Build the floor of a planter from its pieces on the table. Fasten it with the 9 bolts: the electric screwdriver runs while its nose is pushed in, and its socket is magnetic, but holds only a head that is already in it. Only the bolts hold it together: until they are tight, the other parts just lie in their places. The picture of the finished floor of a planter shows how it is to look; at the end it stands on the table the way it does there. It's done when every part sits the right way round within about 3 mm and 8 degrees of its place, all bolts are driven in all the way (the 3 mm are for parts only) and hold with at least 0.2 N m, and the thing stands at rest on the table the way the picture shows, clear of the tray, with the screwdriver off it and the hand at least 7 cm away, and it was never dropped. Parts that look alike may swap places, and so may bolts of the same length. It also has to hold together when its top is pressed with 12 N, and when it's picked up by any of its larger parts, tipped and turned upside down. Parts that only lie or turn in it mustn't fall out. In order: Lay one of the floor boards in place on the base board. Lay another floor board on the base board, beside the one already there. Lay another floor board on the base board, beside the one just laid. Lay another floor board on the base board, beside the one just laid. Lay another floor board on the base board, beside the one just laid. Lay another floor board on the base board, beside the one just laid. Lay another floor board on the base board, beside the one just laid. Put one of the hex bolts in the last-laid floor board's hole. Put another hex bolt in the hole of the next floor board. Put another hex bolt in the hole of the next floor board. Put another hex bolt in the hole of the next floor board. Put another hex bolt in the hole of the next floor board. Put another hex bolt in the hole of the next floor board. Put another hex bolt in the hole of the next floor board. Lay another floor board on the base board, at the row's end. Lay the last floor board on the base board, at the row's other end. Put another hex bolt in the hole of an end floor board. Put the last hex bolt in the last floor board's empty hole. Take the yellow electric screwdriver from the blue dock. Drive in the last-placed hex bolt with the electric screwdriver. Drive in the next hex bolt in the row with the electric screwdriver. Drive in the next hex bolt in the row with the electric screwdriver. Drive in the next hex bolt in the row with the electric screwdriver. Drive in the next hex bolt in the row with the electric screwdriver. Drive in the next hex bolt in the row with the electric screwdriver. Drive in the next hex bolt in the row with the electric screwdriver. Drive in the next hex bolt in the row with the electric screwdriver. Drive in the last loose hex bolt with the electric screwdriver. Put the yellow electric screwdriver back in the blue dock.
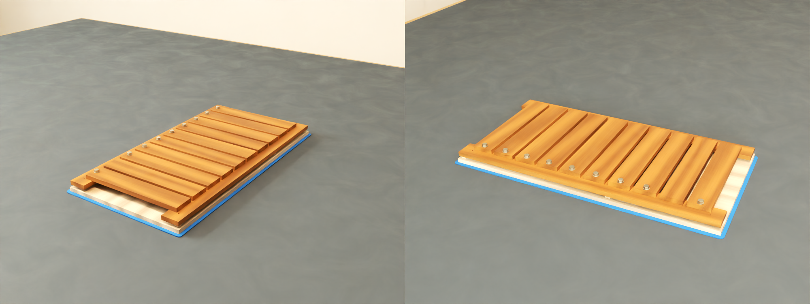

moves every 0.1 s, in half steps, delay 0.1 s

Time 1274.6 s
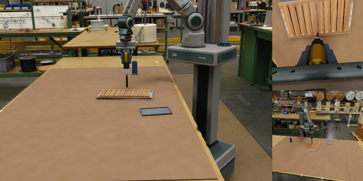C517 R485594699500600500400500508033e525468741

R504510501
R500508500
R500508500
R500510498
R500510498
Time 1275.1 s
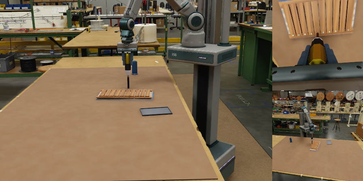C517 R487596699501600500400501508033e524469740

R500510498
R499510498
R499510498
hold
R500510500
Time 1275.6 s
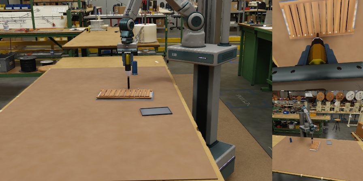C517 R487597699501600500400501509033e524470739

hold
hold
hold
R500508500
R498508500
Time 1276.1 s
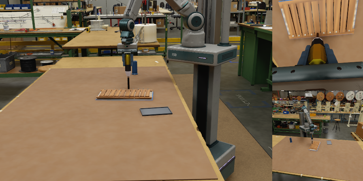C517 R487597699501600500400501508033e524470739

hold
hold
hold
R500506502
hold
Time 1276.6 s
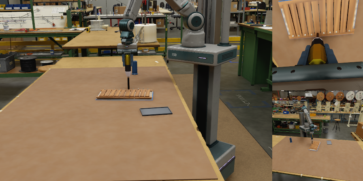C517 R487597699501600500400501508033e524470739

hold
hold
hold
hold
R500508502
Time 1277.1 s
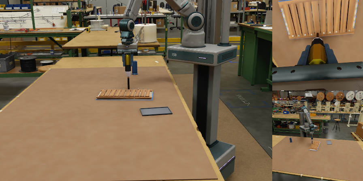C517 R487598699501600500400501508033e524470739

hold
hold
hold
hold
hold
